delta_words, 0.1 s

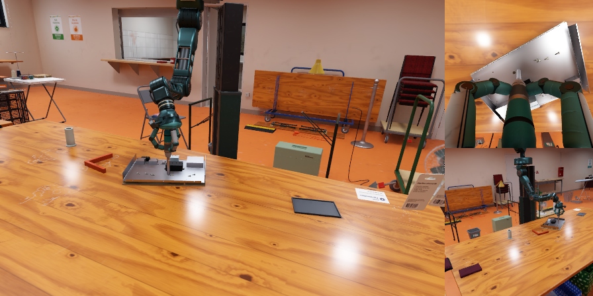R -190 374 995, -2 100 -1, -57 0 82, 24, tips 0 -21 136, 18 10 136, -16 9 136. Base. Camera 494, 2 34 94, 100 -5 0

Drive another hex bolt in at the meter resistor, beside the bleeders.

R up 1 tipaway 0 close 15t500513493i481486483m517487484 B500500500
